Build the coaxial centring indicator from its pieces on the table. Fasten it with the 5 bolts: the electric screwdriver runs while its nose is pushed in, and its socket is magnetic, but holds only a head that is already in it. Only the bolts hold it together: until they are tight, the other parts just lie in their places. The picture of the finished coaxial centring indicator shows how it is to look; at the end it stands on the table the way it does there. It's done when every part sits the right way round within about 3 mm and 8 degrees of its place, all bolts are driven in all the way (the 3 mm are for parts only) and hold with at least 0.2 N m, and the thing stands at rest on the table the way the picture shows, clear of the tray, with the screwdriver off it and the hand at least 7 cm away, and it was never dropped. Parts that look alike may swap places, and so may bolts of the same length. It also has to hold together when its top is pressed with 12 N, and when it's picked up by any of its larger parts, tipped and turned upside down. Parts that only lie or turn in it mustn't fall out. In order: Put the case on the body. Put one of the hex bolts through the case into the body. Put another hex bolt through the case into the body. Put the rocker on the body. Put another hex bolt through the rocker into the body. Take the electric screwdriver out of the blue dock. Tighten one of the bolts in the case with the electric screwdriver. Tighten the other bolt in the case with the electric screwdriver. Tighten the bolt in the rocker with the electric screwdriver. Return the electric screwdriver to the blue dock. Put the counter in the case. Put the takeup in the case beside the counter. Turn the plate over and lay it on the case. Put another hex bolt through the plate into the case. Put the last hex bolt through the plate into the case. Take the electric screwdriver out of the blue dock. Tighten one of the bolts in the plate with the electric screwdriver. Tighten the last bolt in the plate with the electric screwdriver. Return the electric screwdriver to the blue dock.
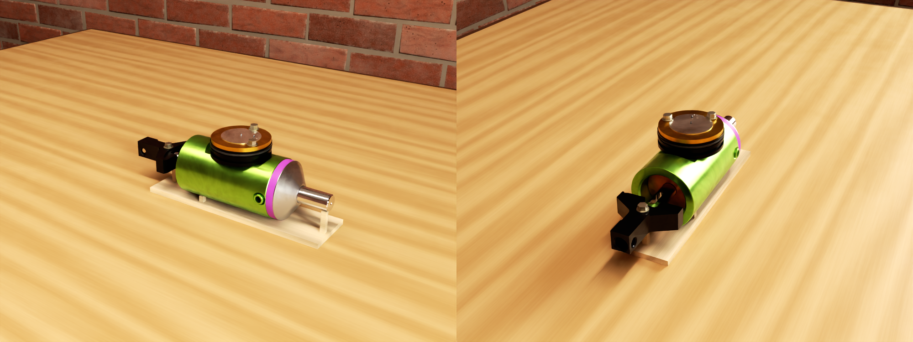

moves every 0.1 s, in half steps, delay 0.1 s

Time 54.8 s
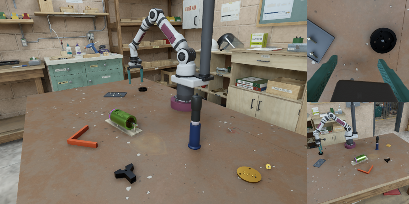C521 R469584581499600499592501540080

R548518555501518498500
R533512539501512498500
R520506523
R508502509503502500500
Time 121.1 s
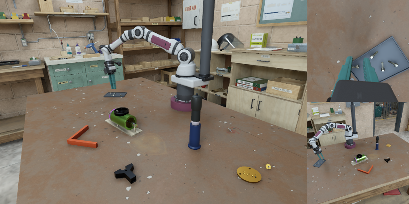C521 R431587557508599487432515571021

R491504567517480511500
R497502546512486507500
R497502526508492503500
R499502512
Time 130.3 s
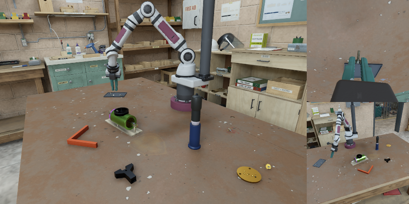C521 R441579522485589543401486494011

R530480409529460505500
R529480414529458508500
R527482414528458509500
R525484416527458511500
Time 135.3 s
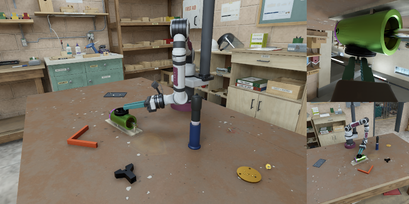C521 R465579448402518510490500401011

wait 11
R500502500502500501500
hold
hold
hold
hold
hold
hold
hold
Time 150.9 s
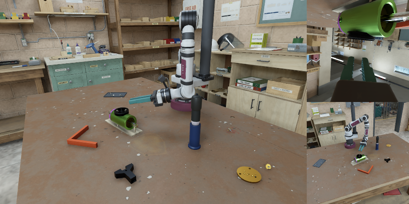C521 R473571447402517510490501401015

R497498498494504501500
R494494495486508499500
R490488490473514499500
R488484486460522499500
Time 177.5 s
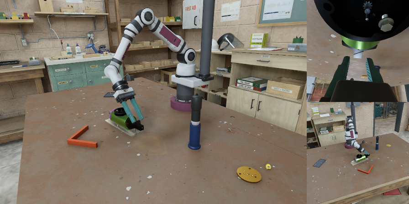C521 R483586425544575450572503569027

R500488523492474517500
R499482537489460524500
R496478550485446529500
R492472559481434534500
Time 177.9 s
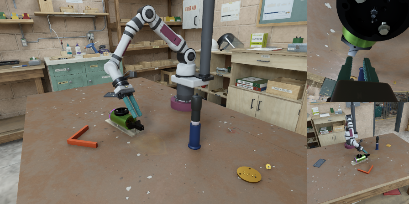C521 R483583431545577455553518583021

R484468569477430533500
R478466577474432530500
R470466583469436527500
R465470587466440524500
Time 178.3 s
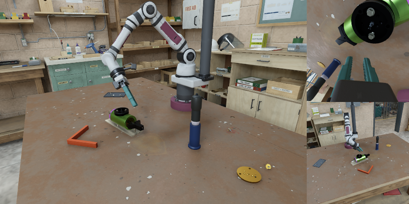C521 R478575447546580462501542591021

R458476589466450524500
R453482590464458523500
R447488591465464526500
R442494594466470527500
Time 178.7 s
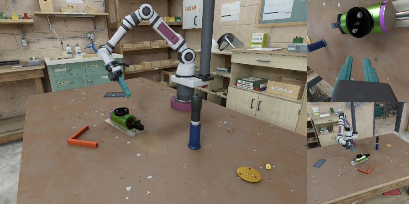C521 R468570466546577456463561570021

R439504594472474529500
R442512594478478531500
R446518595485478532500
R450524596490478533500
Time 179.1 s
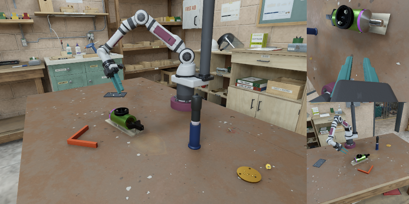C521 R456571486539576448439563547021

R454528598494476533500
R457530601500476536500
R458532602506474535500
R463534603510472533500
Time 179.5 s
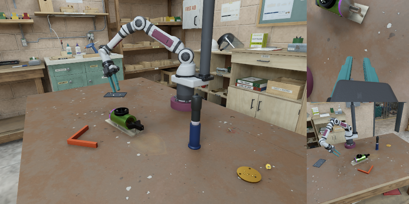C521 R446577507528582451418547532021

R464532604514470531500
R463532606517468531500
R465530607521466529500
R467528607525466527500
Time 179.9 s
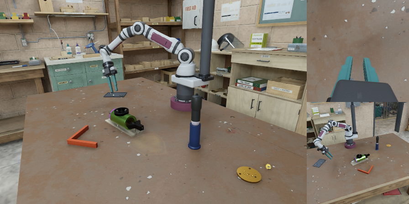C521 R438584529519591464404525513021

R466524608527464527500
R465520610529462525500
R462512610531460522500
R460506606534458521500
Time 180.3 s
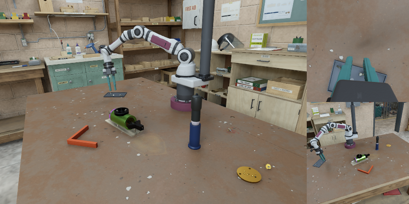C521 R430588552509598485401507489021

R460500596534460519500
R462496584532464515500
R469494565524472511500
R480496542517482508500
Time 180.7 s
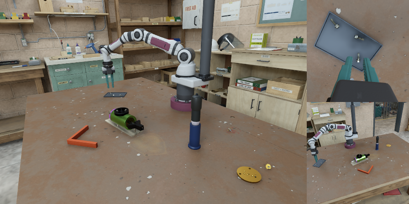C521 R422588571498600507408501462021

R487498523511492506500
R494498508506498502500
R499500502
hold
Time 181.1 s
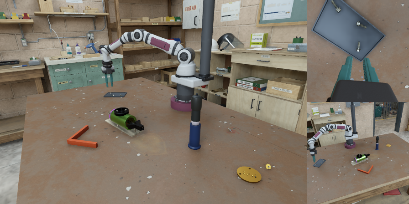C521 R420588575495599513410501457021

hold
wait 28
R500504500
R502510501
R502520504
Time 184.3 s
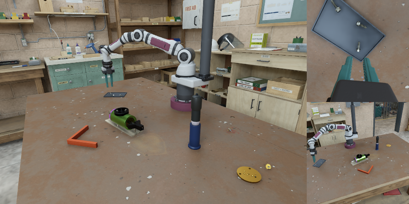C521 R420588575495599513410501457021

R500530503
R499536502
R499540502
R499534502499502502500
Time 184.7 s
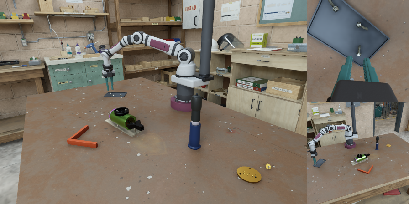C521 R420595575495599513410501457021

R497526500
R497516500
R500510500
R500506500
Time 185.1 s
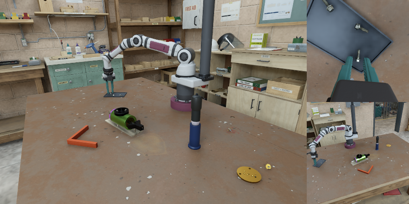C521 R420600575494599513409500458021

hold
hold
R500500500500500500479
hold
hold
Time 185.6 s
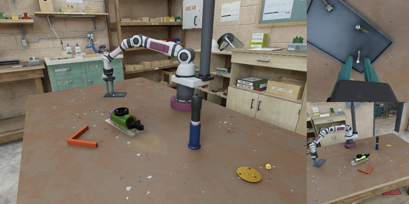C521 R420601575494599513409500458021

hold
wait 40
R500498500
R501492498
R501484493501500498500
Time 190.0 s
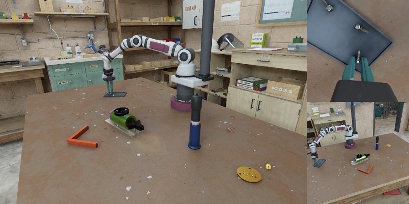C521 R420601575494599513409500458011

R498478480504498495500
R498478463507498491500
R497480442514496485500
R499482423519494482500
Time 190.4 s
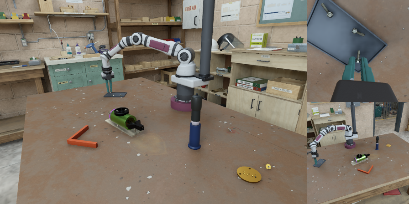C521 R420597571497599516410505457011

R505484410525494481500
R507482404528492484500
R510480403530492485500
R512478403533490487500
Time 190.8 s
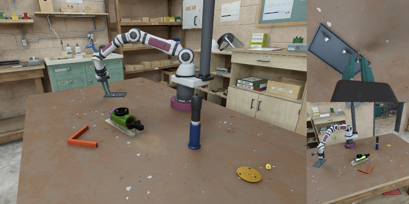C521 R420592550508593537414525455011

R512476403535488492500
R514474404536486496500
R514470407536484500500
R516466408535484504500
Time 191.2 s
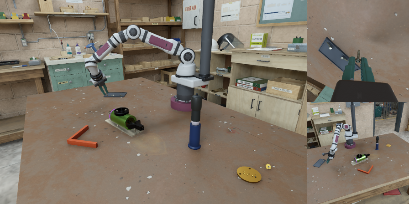C521 R423587532507581558419539455011

R521464408537482508500
R526464409536478513500
R527466407533474516500
R526468406532472520500
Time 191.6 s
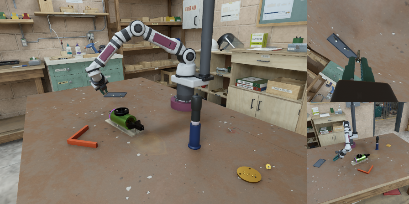C521 R428580512491563577423545455011

R528468405530470523500
R531468405526468525500
R534472405522464527500
R536476406519460530500
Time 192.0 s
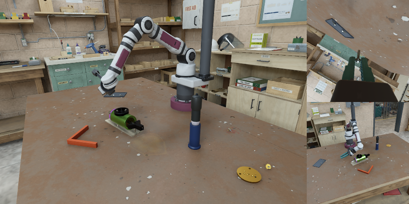C521 R434572491463541583427542446011

R537478404514458531500
R540482404509456530500
R544488405505454529500
R547494405501452528500
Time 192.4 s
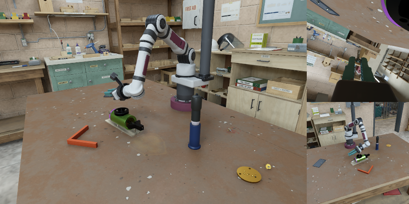C521 R443567470431521569438532428011

R551502408496452525500
R556510412493450522500
R561520416491448518500
R566530419487448513500
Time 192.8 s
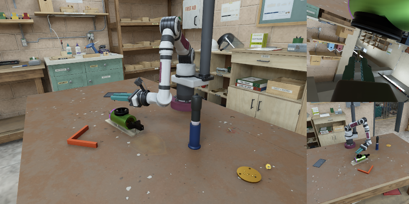C521 R454567450408506538463520409011

R568536426484448508500
R566542435485450503500
R560544446486456499500
R552538459488464496500
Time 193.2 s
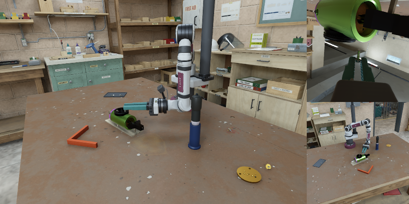C521 R469575434400501501500508400011

R535528474492476494500
R522518484495486496500
hold
R503504500
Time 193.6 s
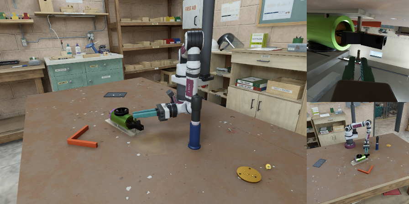C521 R478581428402503481519501402011

hold
hold
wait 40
R502502501
R503506502
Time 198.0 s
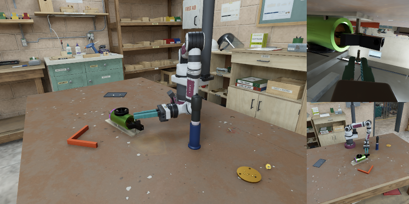C521 R478581428402504480520501402011

R503510500
R503512500
R502510501
hold
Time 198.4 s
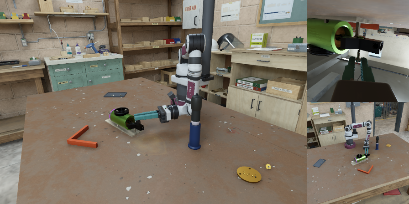C521 R479583428402503481519501402011

hold
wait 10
R501502498
hold
R500504500
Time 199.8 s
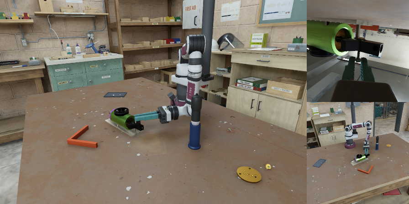C521 R479584428402504480520501402011

R499506502
R499506502
R500504500
hold
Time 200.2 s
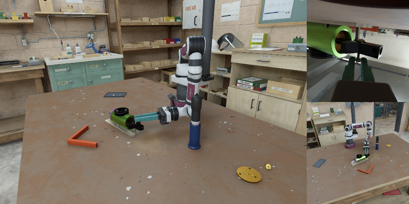C521 R479585428402503480520500402011

hold
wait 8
R500502500
R500504500
R500506500
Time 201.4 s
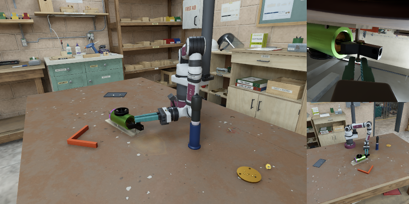C521 R479585428402504481520501402011

R498508499
R498508499
R500506500
hold
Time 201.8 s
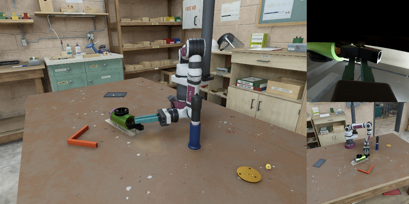C521 R479587428402503481519501402011

R500502500
hold
hold
hold
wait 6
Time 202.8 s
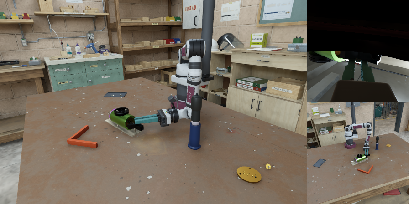C521 R479587428402503480520501402011

R499500502500500500514
R499500502500500500507
hold
hold
